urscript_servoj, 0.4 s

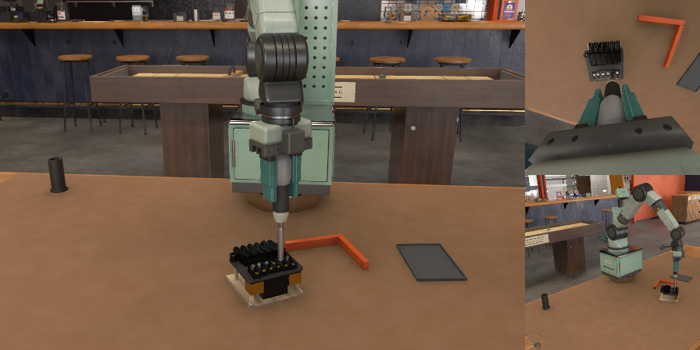R joints 4 36 14 108 -13 38 -20, 461 25 197, -1 0 -100, -62 79 1, 35. Camera 1282 79 502, -94 -10 -32, -10 99 0
servoj([0.0746, 0.6317, 0.2493, 1.8787, -0.2243, 0.6702, -0.3549])
rq_move(161)

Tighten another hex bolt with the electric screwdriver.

servoj([0.0625, 0.6270, 0.2429, 1.8868, -0.2303, 0.6623, -0.3414])
rq_move(255)
